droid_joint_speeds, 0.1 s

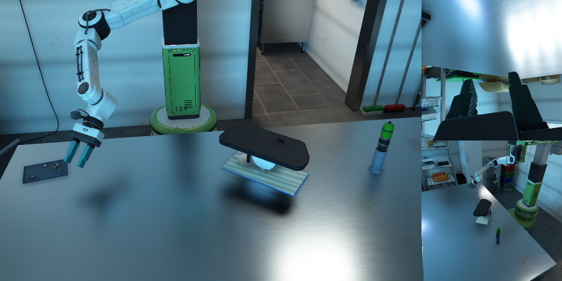R joints 85 74 -112 85 -163 38 72, 820 -416 91, 66 -44 -61, 49 86 -9, 40. Torso joints 489. Base. Camera 1888 -110 844, -83 12 -55, 14 99 0

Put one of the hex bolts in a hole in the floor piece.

[0.67, -0.51, 0.35, -0.08, 0.02, -0.44, -0.78, 0.57, -0.003, 0.000, 0.000, 0.00]
